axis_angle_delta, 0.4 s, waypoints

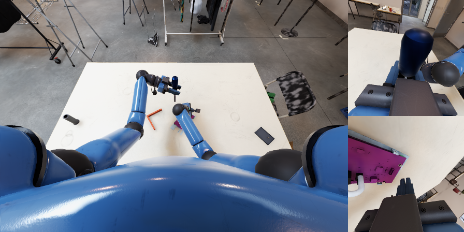R 524 -133 59, 42 -47 -78, 90 12 42, 3. L 559 -27 252, -16 -93 -34, -99 17 1, 35. Base. Head 0 63. Camera 94 0 821, 45 0 -89, 0 -100 0

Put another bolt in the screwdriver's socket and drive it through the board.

right position: 1.2 4.6 1.2; rotation: -0.61 -0.18 0.77 28.7; gripper: 0.4
left position: 0.0 0.0 0.1; gripper: 0.1
base: 0.0 0.0 0.0
head: 0.1 0.0
